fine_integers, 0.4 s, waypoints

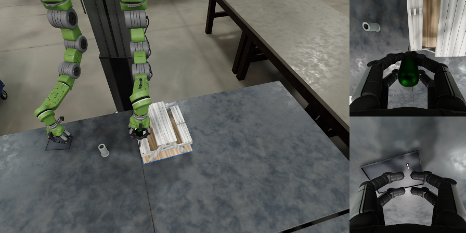R 516 -292 795, 5 -1 -100, 18 98 0, 11, tips 18 -14 130, 18 13 131, -18 13 130, -18 -13 130. L 624 229 1027, 3 -16 -99, -17 97 -16, 7, tips 22 11 142, 18 -13 143, -18 -6 141, -18 11 142. Base. Camera 1208 404 1909, -62 1 -78, 0 100 0
51555,-29191,79493,2718,30759,-114,1098,1839,-1367,13014,1842,1330,13065,-1842,1321,13023,-1842,-1335,13045,62412,22859,102731,-2707,31083,-2461,744,2239,1070,14236,1842,-1274,14298,-1842,-581,14074,-1842,1064,14232,0,0,0

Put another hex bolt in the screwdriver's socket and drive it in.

51522,-29213,79500,2721,30759,-109,1089,1839,-1416,13021,1842,1320,13072,-1842,1384,13008,-1842,-1362,13057,64456,24747,101894,-71,31138,-633,0,1790,-373,13449,1842,1458,12777,-1842,1309,12878,-1842,-1478,12717,0,6,0
